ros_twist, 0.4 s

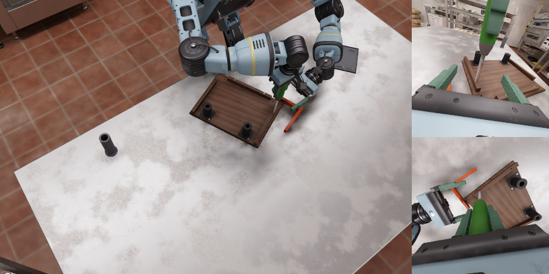R 532 -147 945, -5 0 -100, 2 -100 0, 33. L 531 -106 855, 1 -98 -17, -100 -1 0, 100. Base. Camera 998 -805 1961, -39 28 -88, 57 82 1

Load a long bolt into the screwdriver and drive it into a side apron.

right_twist: {linear: {x: -0.001, y: 0.000, z: -0.004}, angular: {x: 0.00, y: 0.00, z: 0.00}}
right_gripper: {position: 0.000}
left_twist: {linear: {x: 0.000, y: 0.000, z: 0.000}, angular: {x: 0.00, y: 0.00, z: 0.00}}
left_gripper: {position: 0.100}
cmd_vel: {linear: {x: 0.000, y: 0.000}, angular: {z: 0.000}}
